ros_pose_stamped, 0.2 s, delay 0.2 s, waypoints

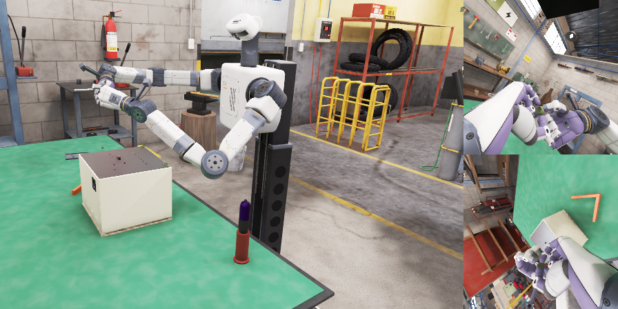R 624 -76 397, -11 96 24, 41 27 -87, 4, tips 18 33 107, 19 59 108, 6 45 64, -10 42 58, -22 41 52. L 629 -94 393, 10 -99 -9, -90 -5 -42, 13, tips 17 -27 107, 17 -67 108, 6 -44 74, -10 -40 66, -22 -39 60. Base. Camera 836 1414 655, -43 -84 -32, -90 44 5
right_pose: {position: {x: 0.6242, y: -0.0760, z: 0.3971}, orientation: {x: -0.592, y: -0.172, z: -0.130, w: 0.777}}
right_gripper: {position: 0.0041}
right_thumb: {thumb_x: 0.0177, thumb_y: 0.0327, thumb_z: 0.1067}
right_index: {index_x: 0.0187, index_y: 0.0590, index_z: 0.1076}
right_middle: {middle_x: 0.0065, middle_y: 0.0446, middle_z: 0.0643}
right_ring: {ring_x: -0.0101, ring_y: 0.0420, ring_z: 0.0575}
right_little: {little_x: -0.0217, little_y: 0.0408, little_z: 0.0523}
left_pose: {position: {x: 0.6288, y: -0.0936, z: 0.3932}, orientation: {x: 0.426, y: -0.603, z: 0.586, w: 0.333}}
left_gripper: {position: 0.0132}
left_thumb: {thumb_x: 0.0170, thumb_y: -0.0272, thumb_z: 0.1067}
left_index: {index_x: 0.0173, index_y: -0.0671, index_z: 0.1077}
left_middle: {middle_x: 0.0062, middle_y: -0.0436, middle_z: 0.0742}
left_ring: {ring_x: -0.0097, ring_y: -0.0403, ring_z: 0.0658}
left_little: {little_x: -0.0216, little_y: -0.0392, little_z: 0.0597}
base: {forward: 0.0000, left: 0.0000, turn_left: 0.000}

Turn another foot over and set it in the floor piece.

right_pose: {position: {x: 0.6245, y: -0.0759, z: 0.3972}, orientation: {x: -0.592, y: -0.172, z: -0.130, w: 0.776}}
right_gripper: {position: 0.0000}
right_thumb: {thumb_x: 0.0177, thumb_y: 0.0351, thumb_z: 0.1052}
right_index: {index_x: 0.0192, index_y: 0.0556, index_z: 0.1063}
right_middle: {middle_x: 0.0065, middle_y: 0.0444, middle_z: 0.0649}
right_ring: {ring_x: -0.0102, ring_y: 0.0421, ring_z: 0.0573}
right_little: {little_x: -0.0214, little_y: 0.0408, little_z: 0.0523}
left_pose: {position: {x: 0.6276, y: -0.0913, z: 0.3944}, orientation: {x: 0.425, y: -0.603, z: 0.586, w: 0.333}}
left_gripper: {position: 0.0122}
left_thumb: {thumb_x: 0.0170, thumb_y: -0.0270, thumb_z: 0.1067}
left_index: {index_x: 0.0167, index_y: -0.0666, index_z: 0.1078}
left_middle: {middle_x: 0.0061, middle_y: -0.0437, middle_z: 0.0743}
left_ring: {ring_x: -0.0097, ring_y: -0.0403, ring_z: 0.0662}
left_little: {little_x: -0.0215, little_y: -0.0392, little_z: 0.0600}
base: {forward: 0.0000, left: 0.0001, turn_left: -0.001}
